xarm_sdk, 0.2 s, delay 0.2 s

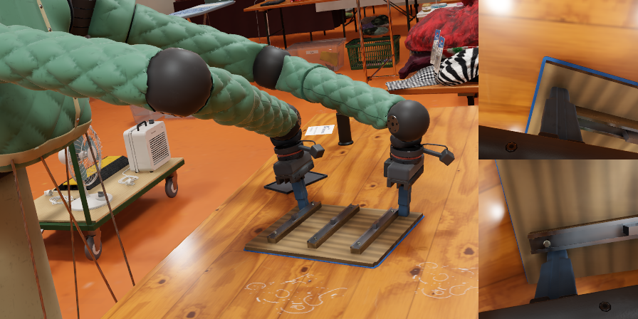R 635 225 23, 13 -2 -99, -15 -99 0, 0. L 878 197 22, -13 3 -99, -15 -99 -1, 0. Camera 1191 -1274 635, -41 87 -29, 91 38 -15
right.set_servo_cartesian([635.0, 224.9, 23.4, 179.9, -7.5, -8.3])
right.set_gripper_position(0)
left.set_servo_cartesian([877.5, 196.7, 22.1, -179.5, 7.7, -8.3])
left.set_gripper_position(0)

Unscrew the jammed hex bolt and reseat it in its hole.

right.set_servo_cartesian([637.0, 224.2, 23.0, 179.8, -8.2, -8.5])
left.set_servo_cartesian([881.5, 195.9, 16.2, -179.5, 7.8, -8.2])
